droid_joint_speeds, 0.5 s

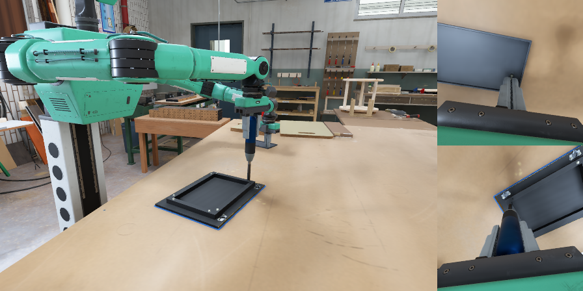R joints 90 -1 -92 66 -89 88 -88, 637 110 191, 0 0 -100, -42 -91 0, 34. L joints 42 68 -52 76 76 -79 -102, 556 613 15, 0 0 -100, 96 -28 0, 1. Torso joints 613. Base. Camera 913 -687 391, -43 86 -28, 90 44 0

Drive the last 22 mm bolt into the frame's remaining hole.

[0.00, 0.00, 0.00, 0.01, 0.00, 0.00, 0.00, 1.00, 0.02, 0.02, 0.01, 0.03, 0.01, -0.03, 0.01, 1.00, 0.000, 0.000, 0.000, 0.000]
